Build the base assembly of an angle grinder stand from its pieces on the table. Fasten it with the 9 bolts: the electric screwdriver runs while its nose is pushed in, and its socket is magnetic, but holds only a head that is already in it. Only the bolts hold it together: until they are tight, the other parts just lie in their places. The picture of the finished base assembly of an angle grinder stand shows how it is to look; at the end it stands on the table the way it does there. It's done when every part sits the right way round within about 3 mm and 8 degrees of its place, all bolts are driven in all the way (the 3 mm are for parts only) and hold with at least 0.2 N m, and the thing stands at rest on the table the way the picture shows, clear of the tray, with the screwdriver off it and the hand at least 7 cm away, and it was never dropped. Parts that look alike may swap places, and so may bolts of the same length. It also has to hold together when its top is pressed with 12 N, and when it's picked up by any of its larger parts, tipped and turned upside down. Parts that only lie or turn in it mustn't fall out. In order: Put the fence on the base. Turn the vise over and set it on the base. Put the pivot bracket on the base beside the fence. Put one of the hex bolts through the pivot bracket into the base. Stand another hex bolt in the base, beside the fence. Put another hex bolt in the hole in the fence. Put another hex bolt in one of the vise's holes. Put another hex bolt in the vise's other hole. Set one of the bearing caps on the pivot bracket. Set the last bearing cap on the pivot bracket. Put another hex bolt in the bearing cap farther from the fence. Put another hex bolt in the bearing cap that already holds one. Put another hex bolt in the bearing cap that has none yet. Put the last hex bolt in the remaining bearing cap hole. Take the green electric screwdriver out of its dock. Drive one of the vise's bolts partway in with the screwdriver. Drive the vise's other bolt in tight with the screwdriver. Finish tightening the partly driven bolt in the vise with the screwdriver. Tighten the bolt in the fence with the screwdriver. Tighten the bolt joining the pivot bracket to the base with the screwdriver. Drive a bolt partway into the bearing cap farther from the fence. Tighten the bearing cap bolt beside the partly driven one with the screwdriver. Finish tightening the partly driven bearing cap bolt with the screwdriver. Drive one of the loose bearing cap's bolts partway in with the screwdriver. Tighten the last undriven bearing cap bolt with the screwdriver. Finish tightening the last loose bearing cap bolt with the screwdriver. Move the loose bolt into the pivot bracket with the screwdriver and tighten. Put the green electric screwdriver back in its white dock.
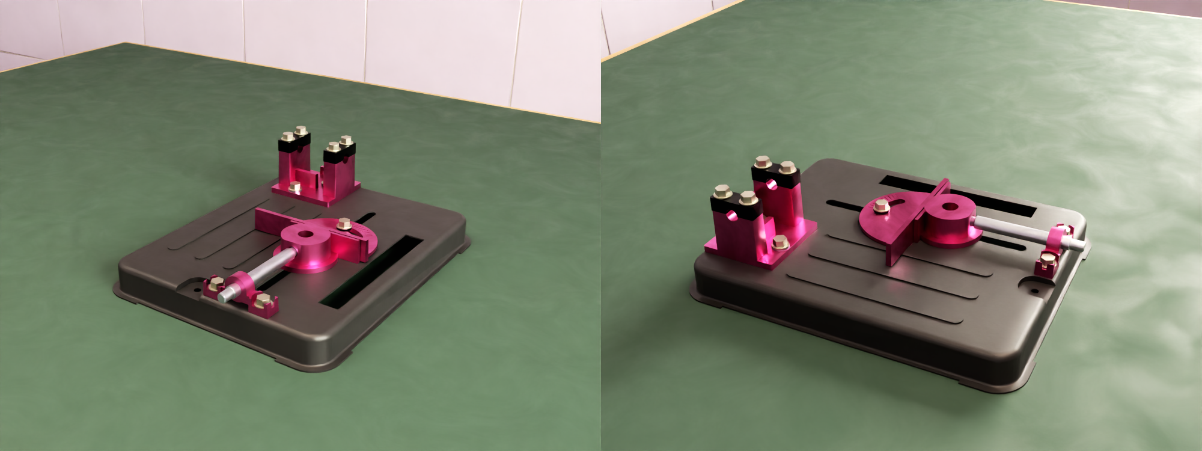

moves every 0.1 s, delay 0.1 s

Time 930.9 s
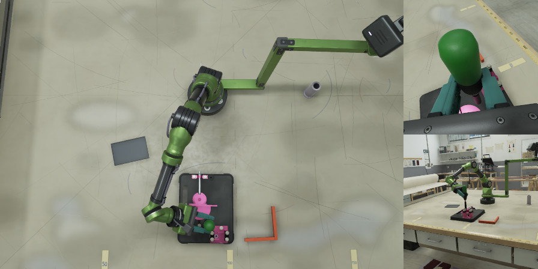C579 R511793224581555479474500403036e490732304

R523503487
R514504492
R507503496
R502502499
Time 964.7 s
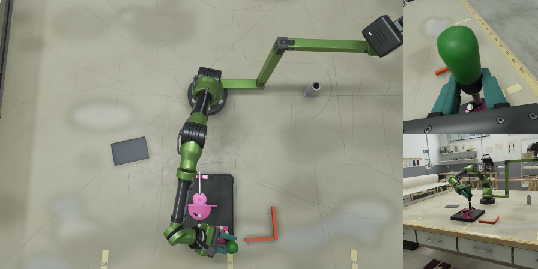C579 R528790209582553478475499403036e495741295

hold
hold
hold
hold
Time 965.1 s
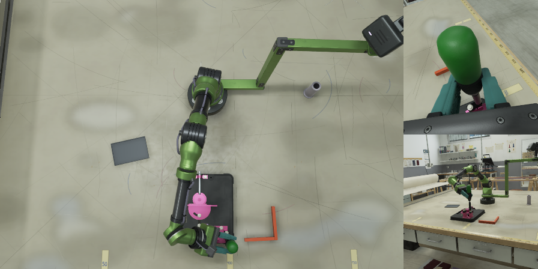C579 R528790209582553478475500403036e495741295

hold
hold
hold
hold
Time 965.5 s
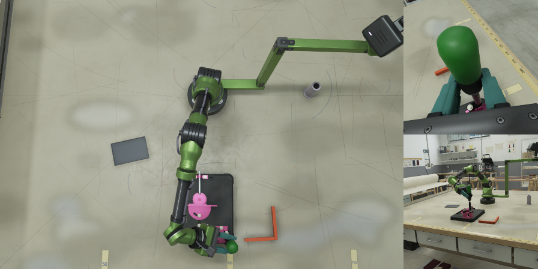C579 R528790209582553478475500403036e495741295

hold
hold
hold
R497510501
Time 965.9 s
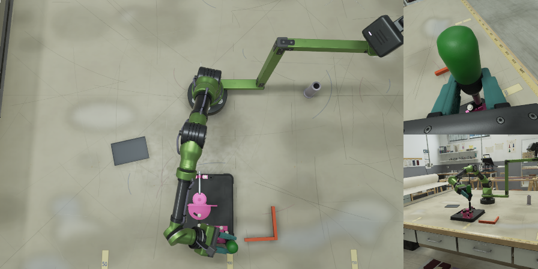C579 R528790209582553478475500403036e495741295

hold
hold
hold
hold
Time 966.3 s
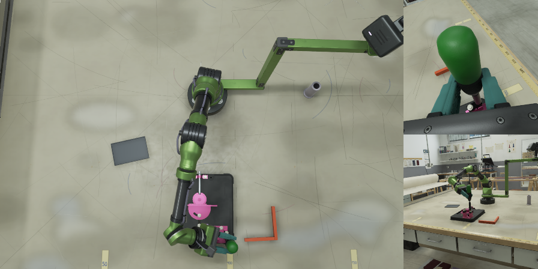C579 R528790209582552478475500403036e495741295

hold
hold
hold
hold
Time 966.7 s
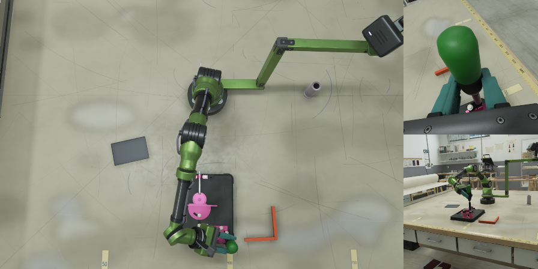C579 R528790209582552478475500403036e495741295

Re497501500
hold
hold
hold
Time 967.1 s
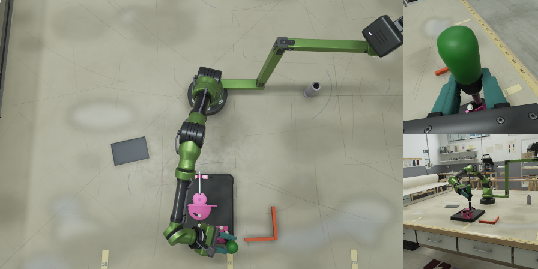C579 R528790209582552478475499403036e494741295

hold
hold
hold
hold
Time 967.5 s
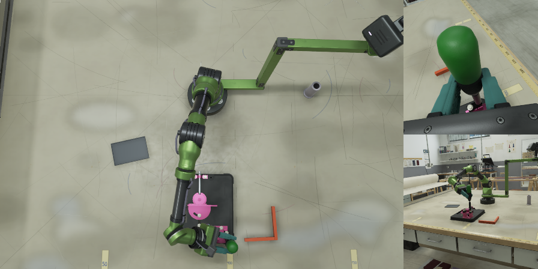C579 R528790209582552478475499403036e494741295

R497509501
R497507501
R497503501
R497499501
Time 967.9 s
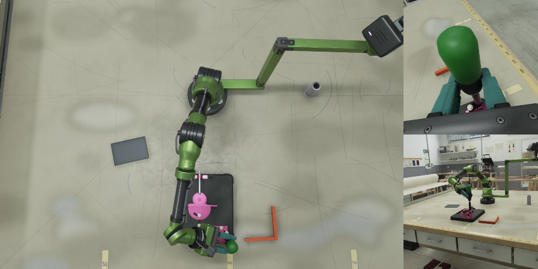C579 R528790209582553478475499403036e494740295

R498495501
R500491500
R504488500500500499500
R505490499
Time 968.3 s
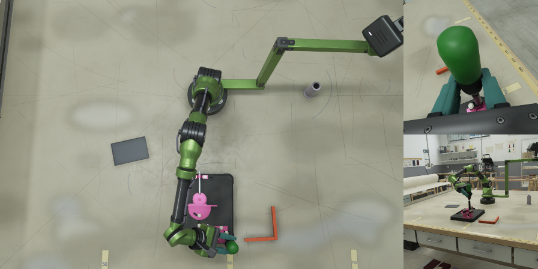C579 R528787209581554479474500403036e495739296

R505495499500500498500
R504498499500500498500
R502500500
hold
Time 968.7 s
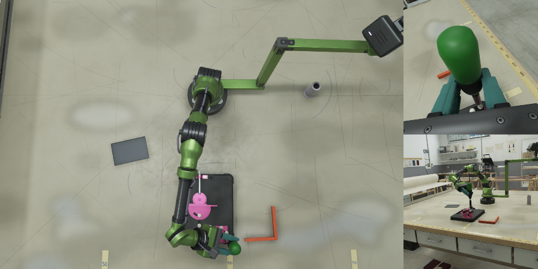C579 R529786208582553479474501403036e495740296

hold
R500499500
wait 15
R499500500
R496504500499500500500
R494508499
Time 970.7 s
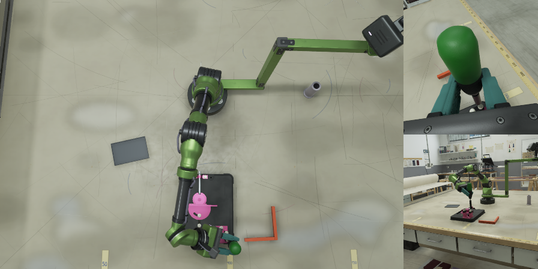C579 R529786208582553478474500403036e495739296

R496510499
R499511500
R500511500
R499512501
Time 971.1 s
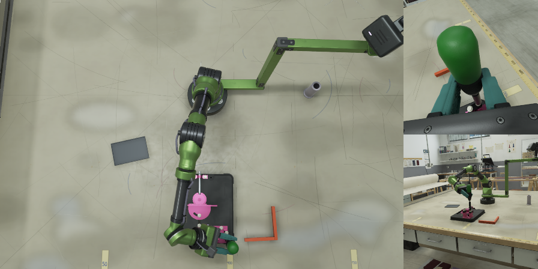C579 R528790208582552478474499403036e494741295

R499509501
hold
hold
hold
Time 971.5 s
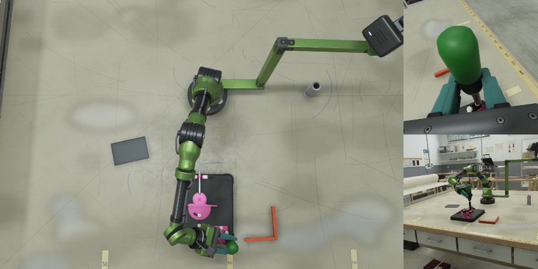C579 R528790208583551478474499403036e494741295

hold
hold
R499510501
R499510501501500503500
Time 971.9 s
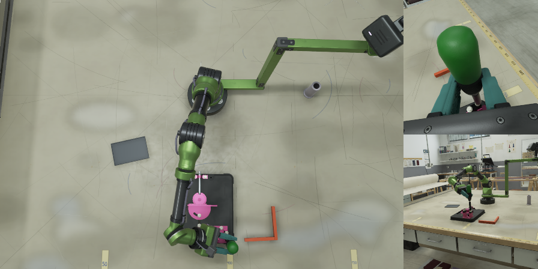C579 R528790208583551478474499403036e494741295

R498510501
R497510501502500503500
R496510502502500503500
R497510502503500503500
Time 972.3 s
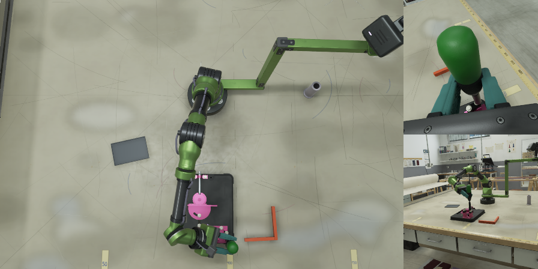C579 R527790208582553477475498403036e494741295

hold
hold
R498510502
hold
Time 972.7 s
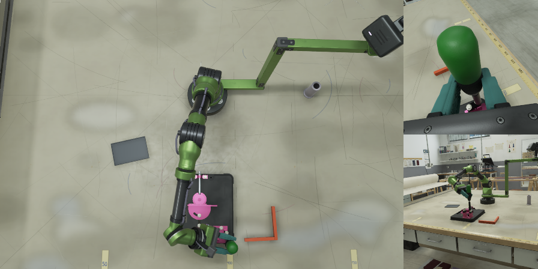C579 R527790208582553478475499403036e494741295

hold
hold
hold
hold
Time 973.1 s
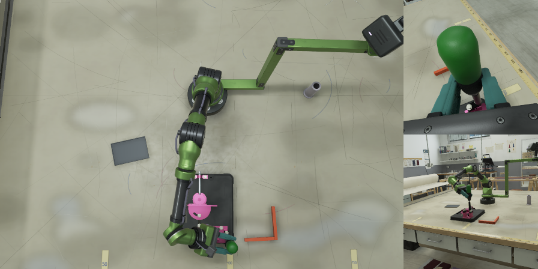C579 R527790208582553478475499403036e494741295

hold
hold
hold
hold
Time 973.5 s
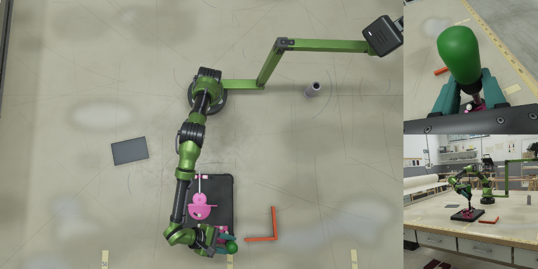C579 R527790208582553478475499403036e494741295

hold
hold
R498511501
hold
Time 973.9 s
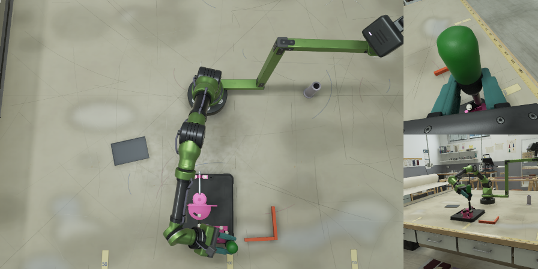C579 R527790208582553478475499403036e494741295

hold
hold
hold
hold
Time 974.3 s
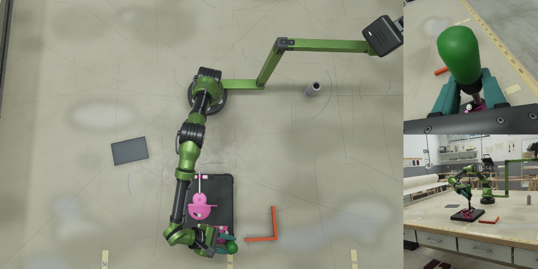C579 R527790208582553478475499403036e494741295

hold
hold
hold
hold
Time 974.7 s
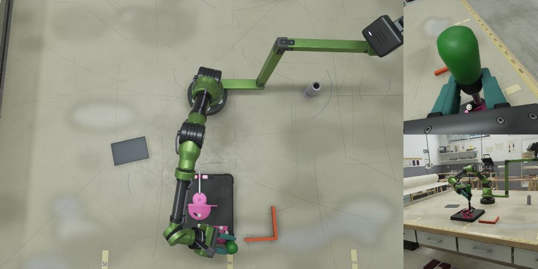C579 R527790208582553478475499403036e494741295

hold
hold
hold
hold
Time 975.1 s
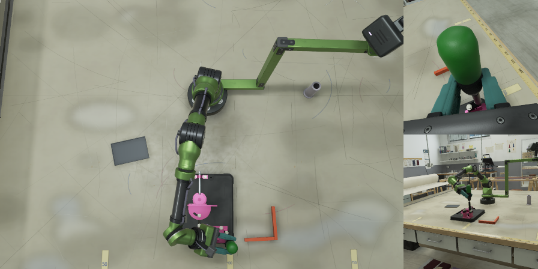C579 R527790208582553478475499403036e494741295

hold
R499511502
hold
hold
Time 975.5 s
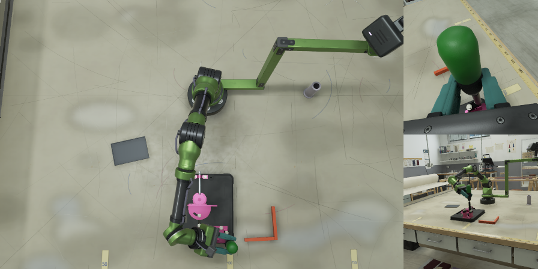C579 R527790208582553478475499403036e494741295

R498510501
R498508502
R498504502
R498498501
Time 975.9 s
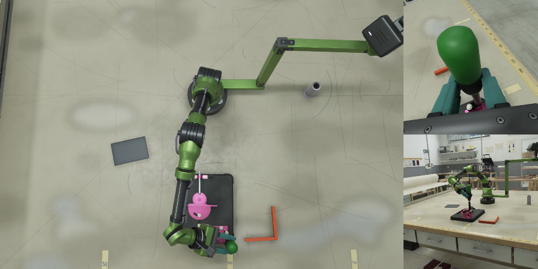C579 R527790209582553478475499403036e494741295

R499494500
R501491500500500501500
R505488499499500499500
R505492499500500498500
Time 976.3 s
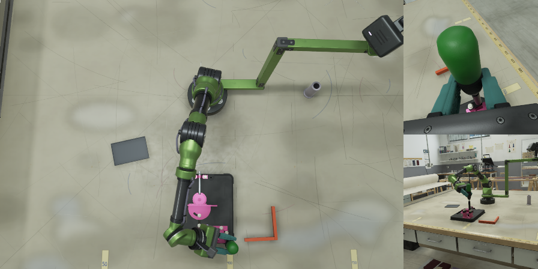C579 R528787208581554478475499403036e495740296

R504496500500500498500
R503499500
R502500500499500499500
hold
